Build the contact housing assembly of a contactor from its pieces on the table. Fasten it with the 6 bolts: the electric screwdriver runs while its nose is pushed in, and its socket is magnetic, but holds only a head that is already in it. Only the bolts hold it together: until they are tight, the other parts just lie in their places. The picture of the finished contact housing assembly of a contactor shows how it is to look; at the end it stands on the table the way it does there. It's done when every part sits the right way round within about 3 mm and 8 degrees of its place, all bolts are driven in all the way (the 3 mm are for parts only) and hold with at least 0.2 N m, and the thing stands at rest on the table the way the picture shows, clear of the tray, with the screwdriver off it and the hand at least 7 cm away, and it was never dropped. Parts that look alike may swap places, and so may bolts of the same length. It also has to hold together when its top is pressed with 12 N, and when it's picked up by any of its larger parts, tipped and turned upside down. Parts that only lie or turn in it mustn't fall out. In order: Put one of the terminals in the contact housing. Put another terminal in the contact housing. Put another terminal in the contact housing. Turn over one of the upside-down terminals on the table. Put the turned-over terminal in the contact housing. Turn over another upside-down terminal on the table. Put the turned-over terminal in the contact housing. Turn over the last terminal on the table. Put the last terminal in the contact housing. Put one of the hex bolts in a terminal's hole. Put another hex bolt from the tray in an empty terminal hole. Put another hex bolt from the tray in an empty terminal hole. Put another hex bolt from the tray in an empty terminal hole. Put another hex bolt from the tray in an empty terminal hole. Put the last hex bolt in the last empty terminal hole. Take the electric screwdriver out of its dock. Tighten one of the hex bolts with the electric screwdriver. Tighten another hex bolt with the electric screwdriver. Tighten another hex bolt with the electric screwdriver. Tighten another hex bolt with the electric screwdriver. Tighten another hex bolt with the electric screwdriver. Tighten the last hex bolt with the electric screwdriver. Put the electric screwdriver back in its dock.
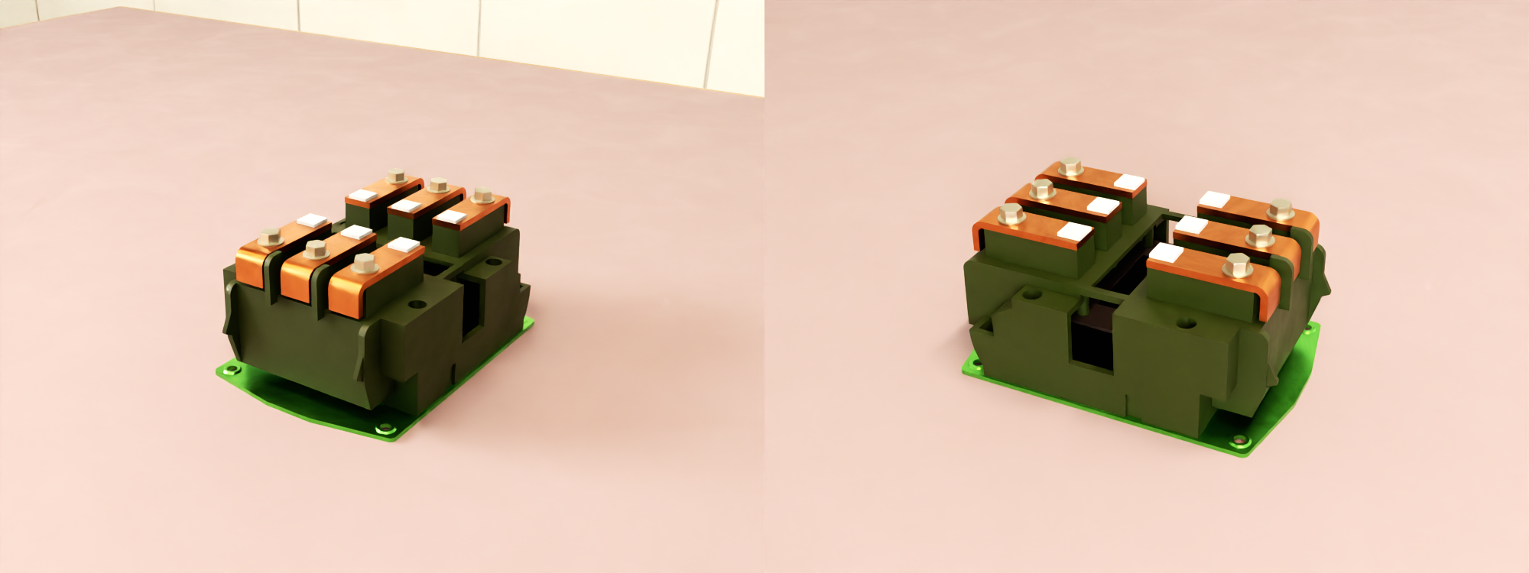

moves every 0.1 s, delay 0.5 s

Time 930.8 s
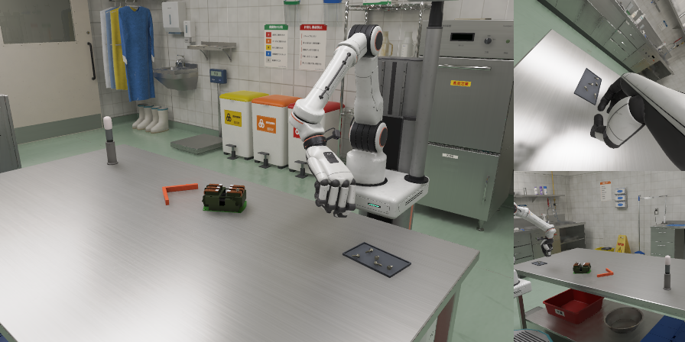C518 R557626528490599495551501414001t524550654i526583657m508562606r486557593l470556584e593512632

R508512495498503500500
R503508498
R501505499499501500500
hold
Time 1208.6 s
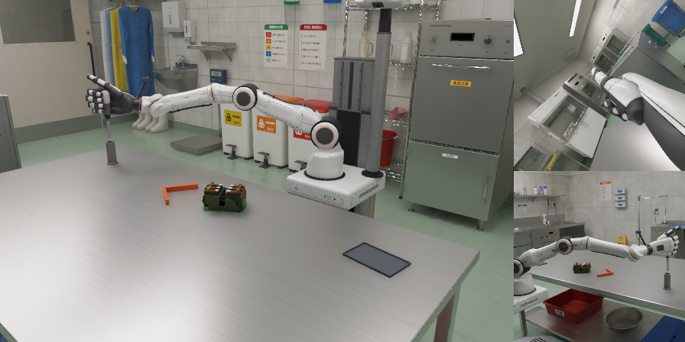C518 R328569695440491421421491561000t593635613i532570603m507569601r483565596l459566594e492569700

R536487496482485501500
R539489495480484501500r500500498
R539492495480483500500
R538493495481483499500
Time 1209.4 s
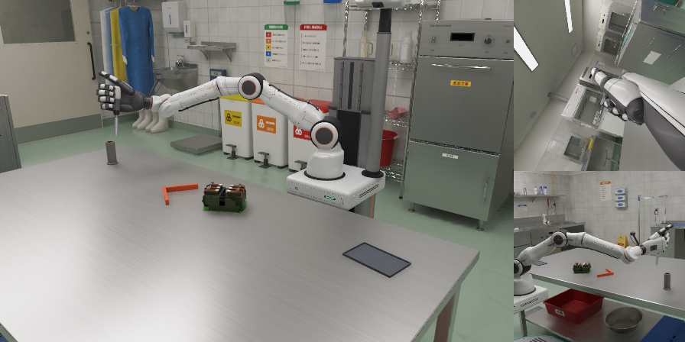C518 R348558693461458418409508540000t593635613i532569603m507569601r483565596l459566594e499556701

R512502498495494500500m500500497
R506505498498496500500
R503502499
hold
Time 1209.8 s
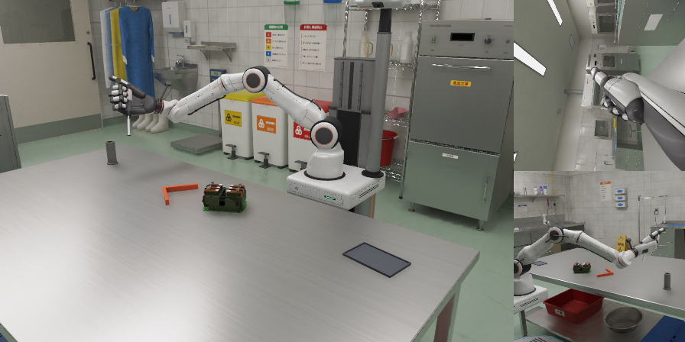C518 R362555691474440425404519518000t593635613i532569603m507569601r483565596l459566594e502551701

Rr500500498
hold
hold
hold
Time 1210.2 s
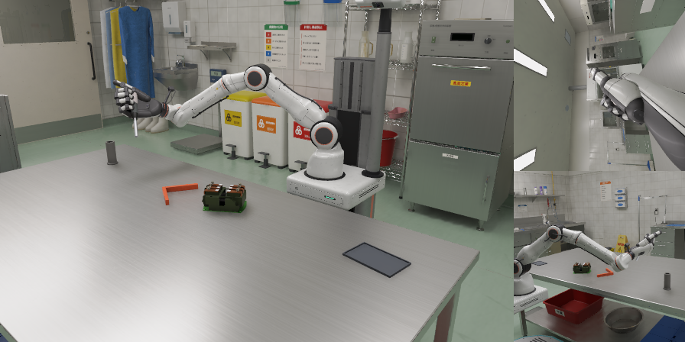C518 R368557691478433429403523508000t593635613i532569603m507568601r483565596l459566594e503551701

R502498499500500500500
hold
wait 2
R501498500
hold
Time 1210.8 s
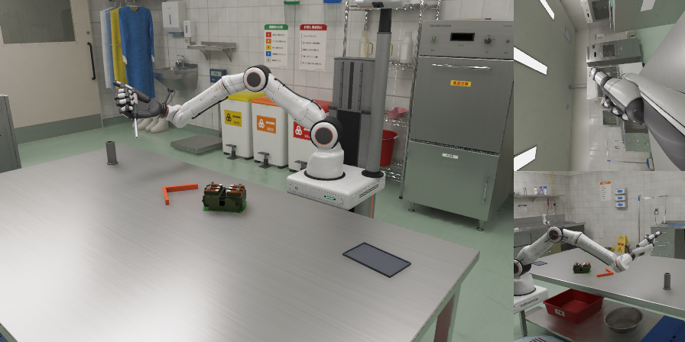C518 R368557691479433428403522508000t593635613i532569603m507568601r483565596l459566594e503551702

R501498500500500500500
hold
hold
hold
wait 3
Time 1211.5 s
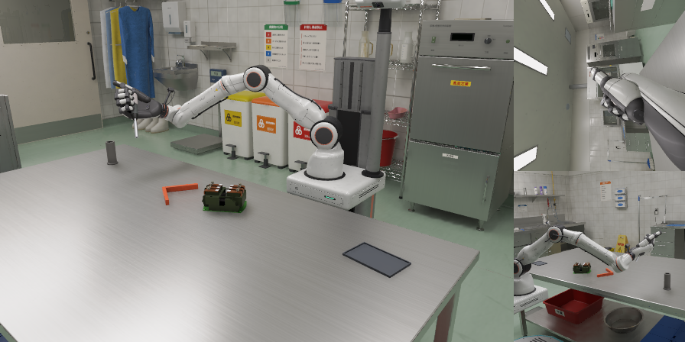C518 R368557691479433429403522508000t593635613i532569603m507568601r483565596l459566594e502551701

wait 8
R502496499
R503494499
R504492498501499500500
R506492496501498500500
R511491492502496501500
R516490488503494501500
R523489482505491502500
R531490476506488502500
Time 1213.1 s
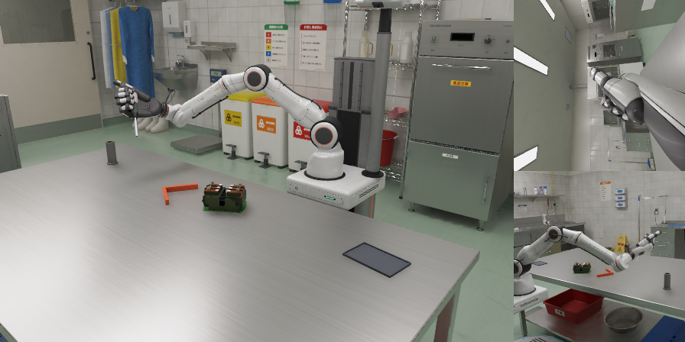C518 R368556690479433429403522507000t593635613i532569603m507568601r483565596l459566594e503550701

R536491472506486503500
R538493469507485504500i500499498
R539496468508484505500
R540497467507483506500
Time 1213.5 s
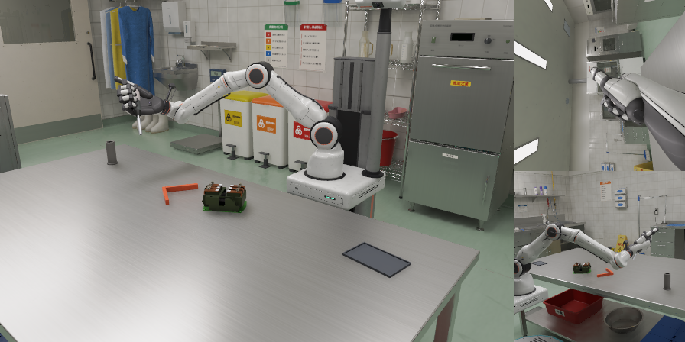C518 R374553686485435426402521501000t593635613i532569603m507568601r483565596l459566594e505548701

R539497467507483506500i500500497l500500499
R538498467507483506500
R539499466506483507500
R539502466506483507500r500500498
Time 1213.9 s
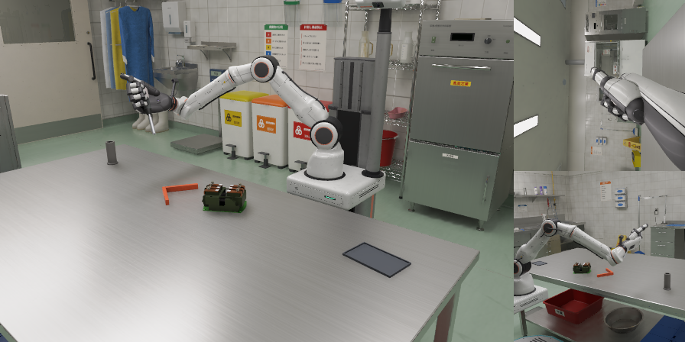C518 R390550673502441419403518484000t593635613i532569603m507568601r483565596l459566594e510541699

R538502466506483508500l500500499
R538502465505483508500
R538504465505484508500
R538505465505484508500m500500497
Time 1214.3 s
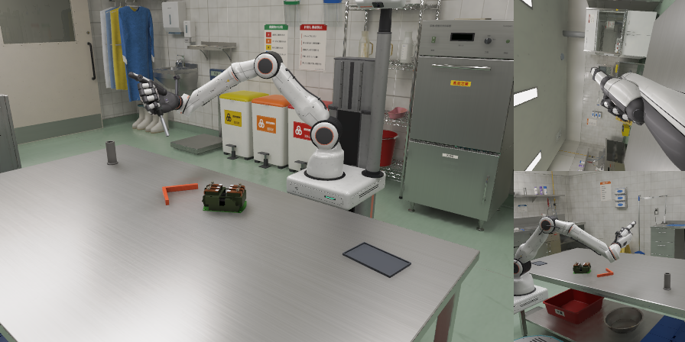C518 R408550659524449417408514464000t593635613i531569603m507568601r483565596l459566593e513537696

R538505466504483508500
R538506466504483508500i500499498
R539507465503484508500l500500499
R540507464503484509500r500500498
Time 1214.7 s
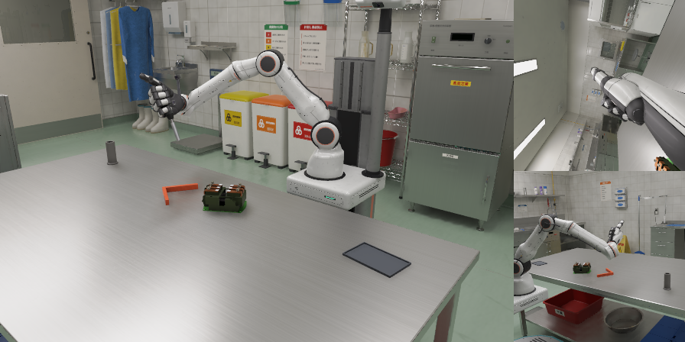C518 R428553643549459423418509443000t593635613i531569603m507568601r483565595l459566593e515535691

R540508464503484509500i500500497
R538508465502484508500
R539510465501484508500l500500499
R539512465501484509500
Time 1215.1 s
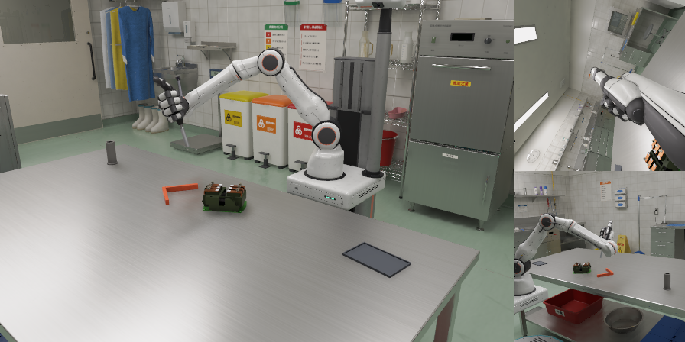C518 R445556629569468435433504426000t593635613i531568602m507568600r483564595l459566593e516533685

R539515466501485509500
R538517466500486508500r500500498
R534519471500487507500
R528520476500489506500
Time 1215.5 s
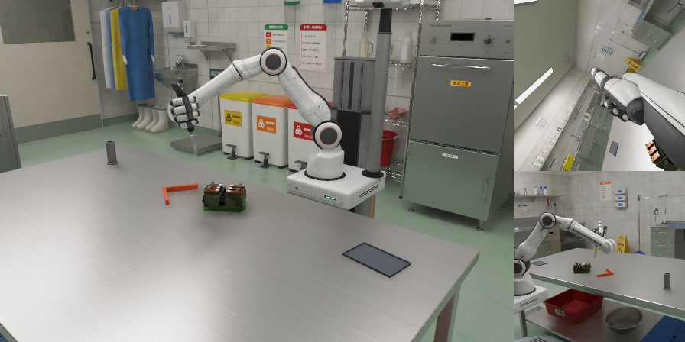C518 R463560615585477452451499413000t593635613i531568602m507568600r483564595l459565593e517532677

R518518484500493504500
R511515490500497503500
R506512496500499503500
R503508499
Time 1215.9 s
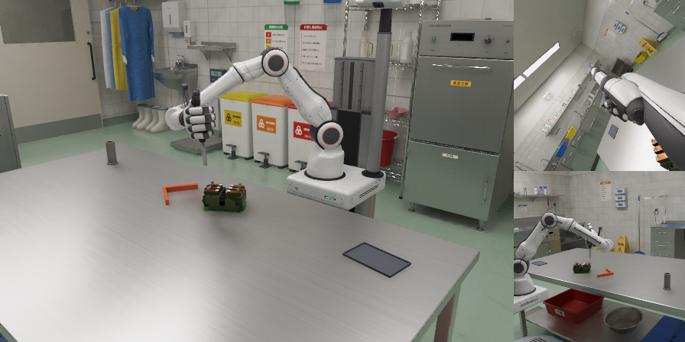C518 R478567603594486469468495405000t593635613i531568602m507568600r483564595l459565593e518532671

R502504500
hold
R501499500501500502500
hold
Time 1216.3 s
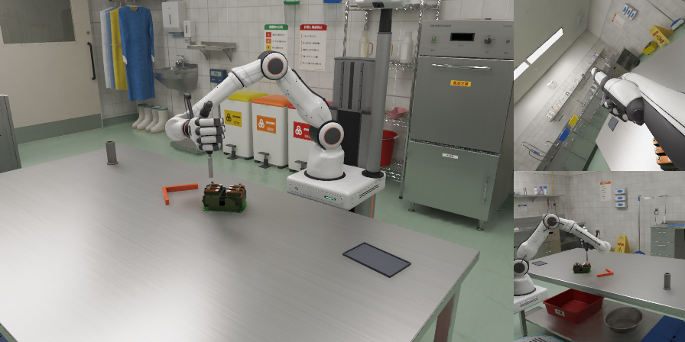C518 R485576597597490478477493403000t593635613i531568602m507568600r483564595l459565593e516535665

hold
hold
hold
hold
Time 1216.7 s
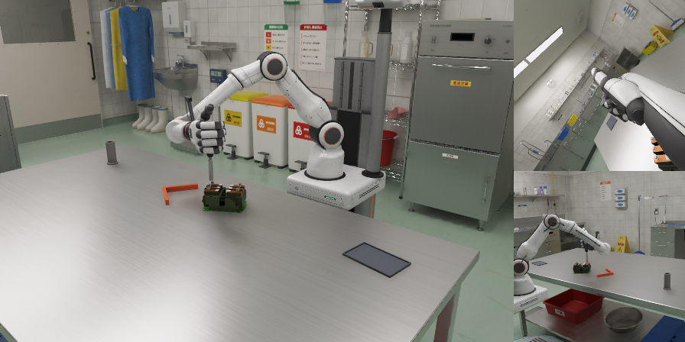C518 R485577597597491478477494403000t593635613i531568602m507568600r483564595l459565593e515535665

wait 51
R502499501
R503499502
R503499504
R503500505
R503501504
R503502502
R502502501
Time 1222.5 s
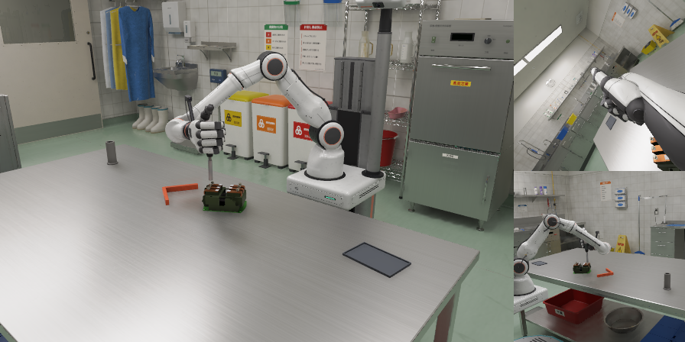C518 R485577597597491478478494403000t593635613i531568602m507568600r483564595l459565593e516535665

hold
R501499501
hold
hold
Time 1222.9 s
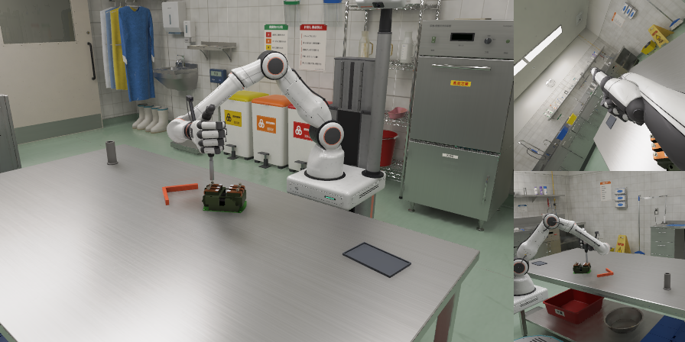C518 R486578598597491478477494403000t593635613i531568602m507568600r483564595l459565593e516535665

hold
hold
hold
hold
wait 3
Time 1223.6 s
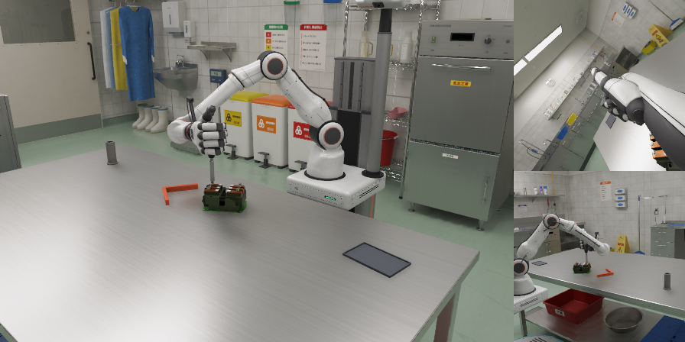C518 R486578598597491478477494403000t593635613i531568602m507568600r483564595l459565593e516535665

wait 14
R501500501
R501502501
R501502501
hold
hold
hold
hold
hold
hold
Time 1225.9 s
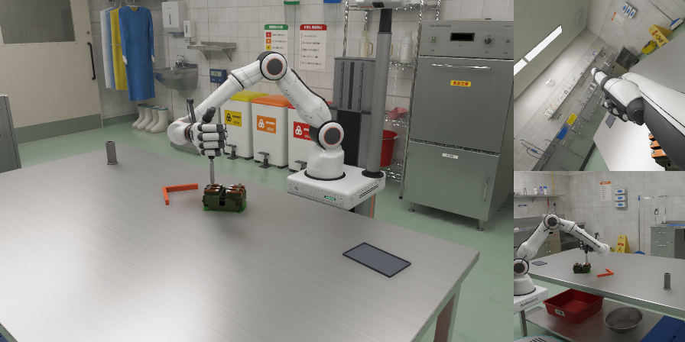C518 R486580599597491478477494403000t593635613i531568602m507568600r483564595l459565593e515535665

hold
hold
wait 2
R502499501
R502500501
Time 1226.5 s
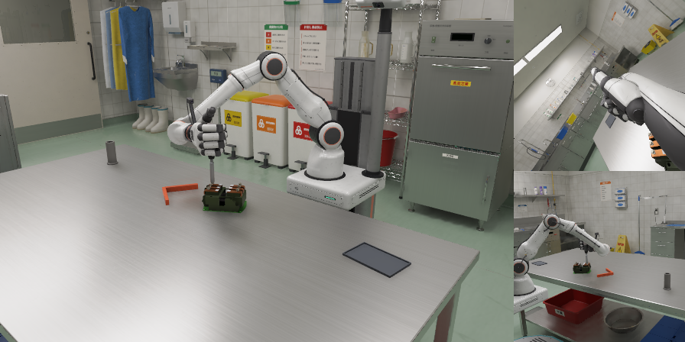C518 R486580599597491478478494403000t593635613i531568602m507568600r483564595l459565593e515535665

R501500501
hold
R501498500500500501500
R501499500
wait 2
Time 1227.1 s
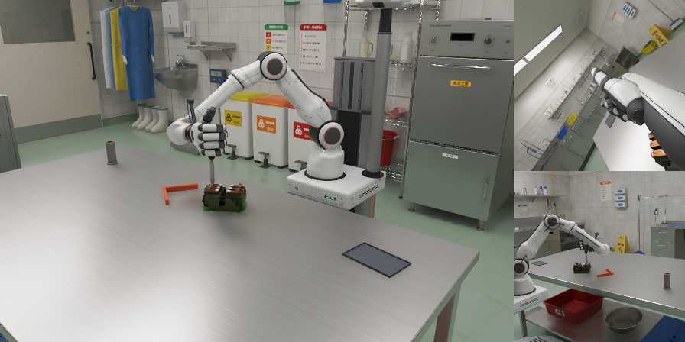C518 R486580599597491478478494403000t593635613i531568602m507568600r483564595l459565593e515535665

hold
hold
hold
hold
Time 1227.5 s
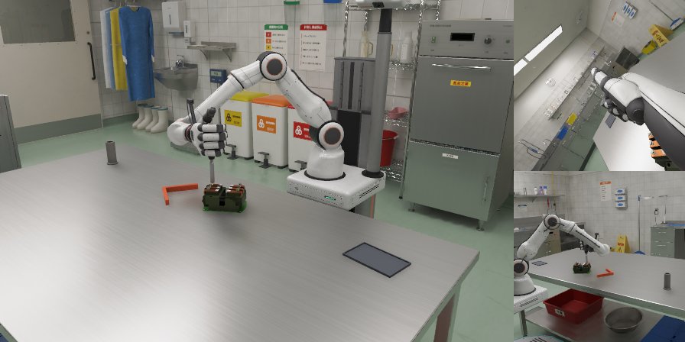C518 R486580598597491478478494403000t593635613i531568602m507568600r483564595l459565593e515535665

hold
hold
hold
hold
R501499501
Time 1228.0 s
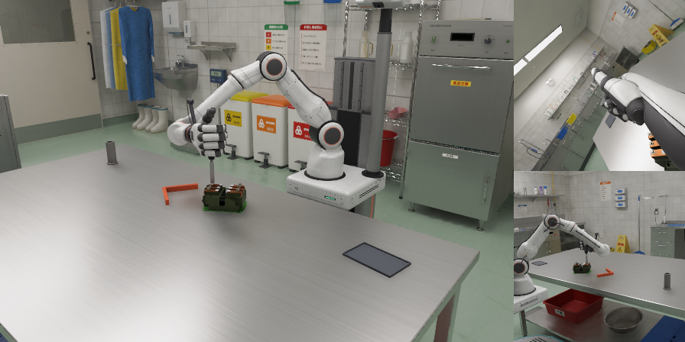C518 R486580598597491478478494403000t593635613i531568602m507568600r483564595l459565593e515535665

R501500501
hold
hold
hold
hold
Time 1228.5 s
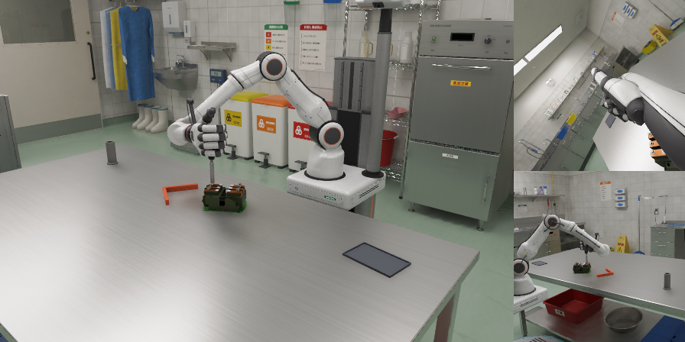C518 R486580598597491478478494403000t593635613i531568602m507568600r483564595l459565593e515535665

hold
hold
hold
hold
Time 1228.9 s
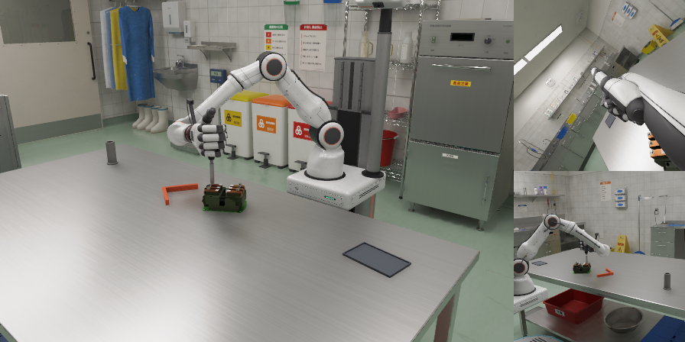C518 R486580599597491478478494403000t593635613i531568602m507568600r483564595l459565593e515535665

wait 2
R501499500500500500500
R501500500500500499500
R501501501
R502502501499500499500r500500498l500500499
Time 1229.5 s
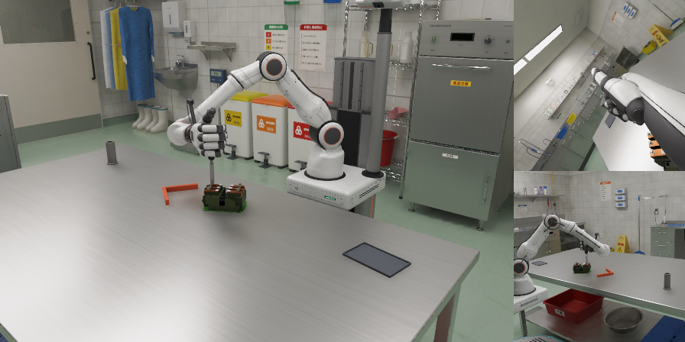C518 R486580599597491478478494403000t593635613i531568602m507568600r483564595l459565593e515535665

R502503501499500498500
R501504500
hold
hold
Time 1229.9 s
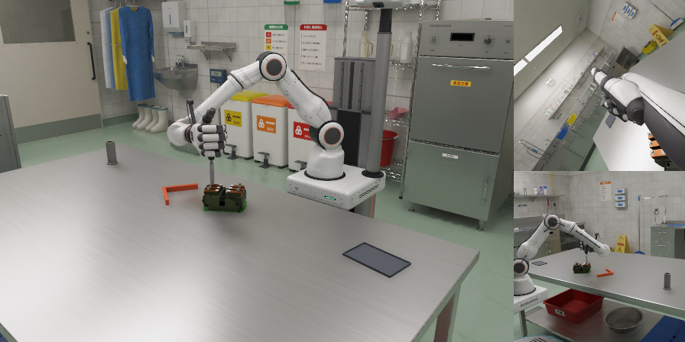C518 R486580599597491478478494403000t593635613i531568602m507568600r483564595l459565593e515536665

hold
hold
hold
hold
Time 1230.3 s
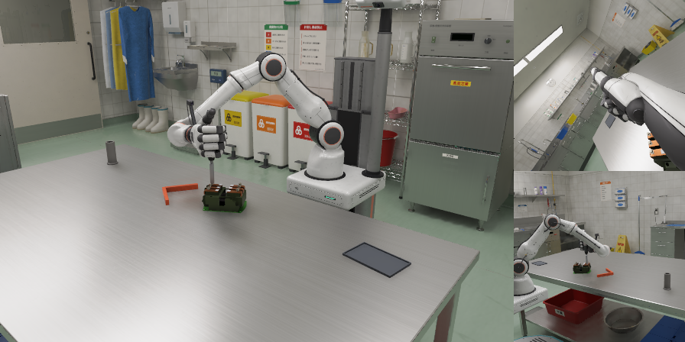C518 R486581599597491478477493403000t593635613i531568602m507568600r483564595l459565593e514536665

R501503501
hold
hold
hold
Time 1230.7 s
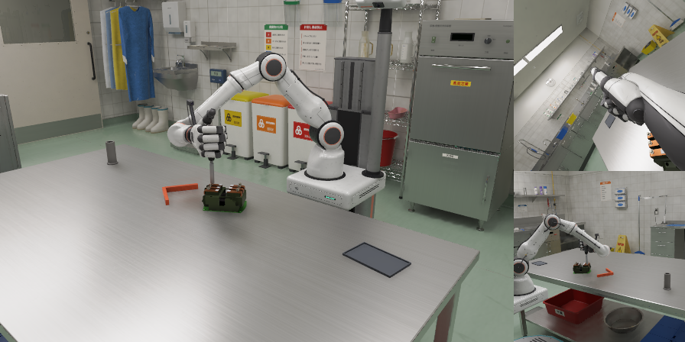C518 R486581598597491478477493403000t593635613i531568602m507568600r483564595l459565593e514536665

R501502500
R501503500
hold
hold
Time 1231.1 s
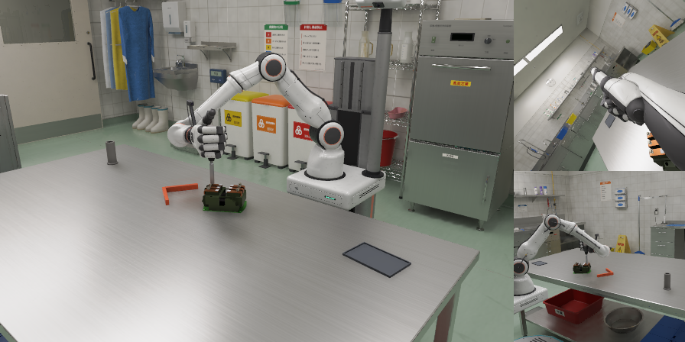C518 R486581599597491478477493403000t593635613i531568602m507568600r483564595l459565593e514536665

hold
hold
R502503500
hold
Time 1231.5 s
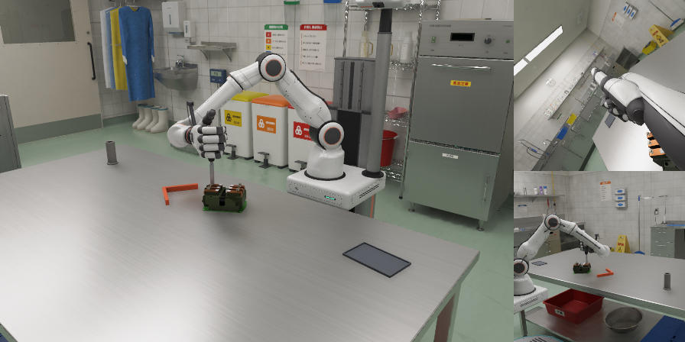C518 R486582599597491478477493403000t593635613i531568602m507568600r483564595l459565593e514536665

hold
R501502501500500497500
hold
hold
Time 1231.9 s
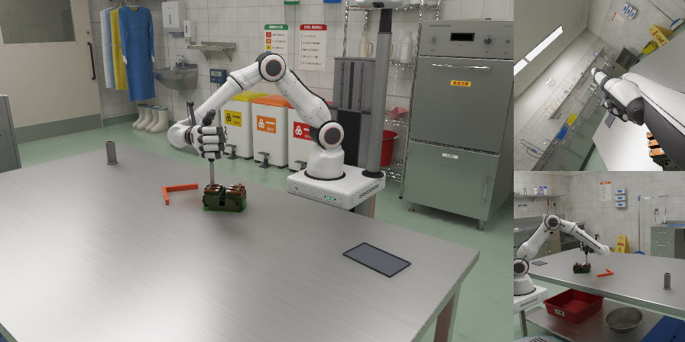C518 R486582599597491478477493403000t593635613i531568602m507568600r483564595l459565593e514536665

hold
hold
R501503500
Ri501500497m500500497r500500498l500500499
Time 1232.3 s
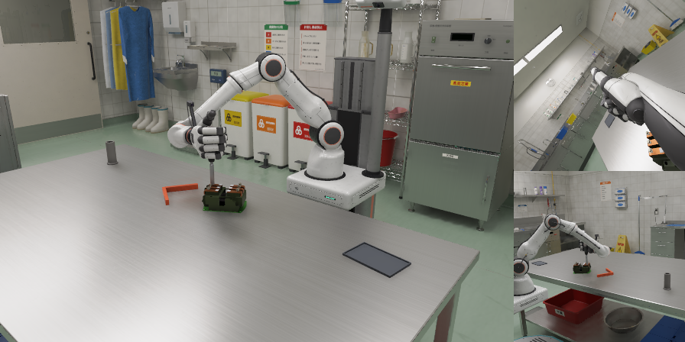C518 R486582599597491478477493403000t593635613i531568602m507568600r483564595l459565593e514536665

hold
R502502501
hold
Ri500500497
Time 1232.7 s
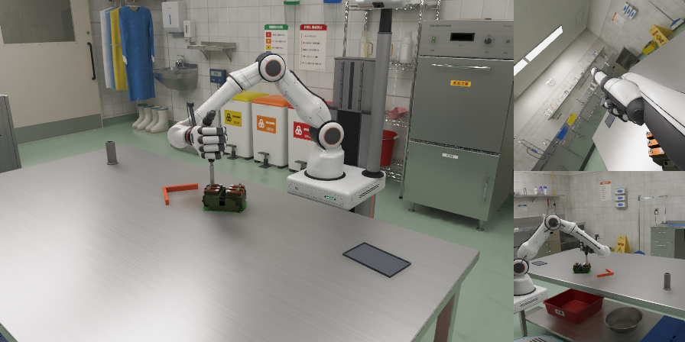C518 R486582599597491478478493403000t593635613i531567602m507567600r483563595l459565593e514536665

hold
hold
hold
hold
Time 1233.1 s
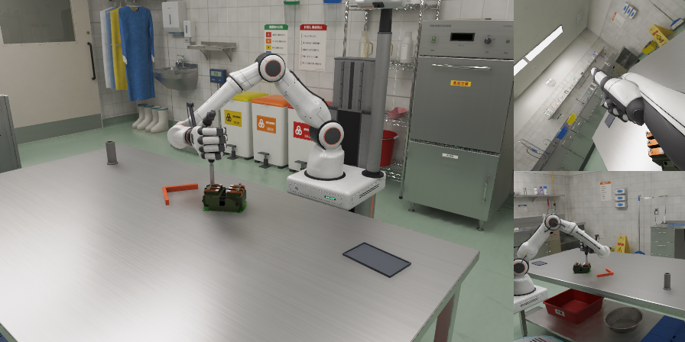C518 R486583598597491478478493403000t594635613i532567602m507567600r483563595l459565592e514537665

hold
hold
hold
hold
